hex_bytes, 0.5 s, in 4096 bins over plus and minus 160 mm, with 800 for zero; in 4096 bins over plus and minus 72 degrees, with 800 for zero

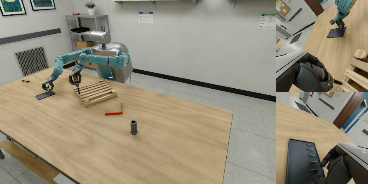R -855 743 1374, -7 98 -16, -99 -8 -9, 0, tips 18 36 106, 18 58 108, 6 44 74. L -514 598 1238, 9 100 0, 95 -9 29, 25, tips 20 -27 123, 23 -68 124, 6 -67 124. Base. Camera 761, -1 49 87, 100 2 0

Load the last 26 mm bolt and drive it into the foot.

8317ED8DE80580A76AFDD800800800800800800800800800800800800800800800E67800800800800800800800800800800800800
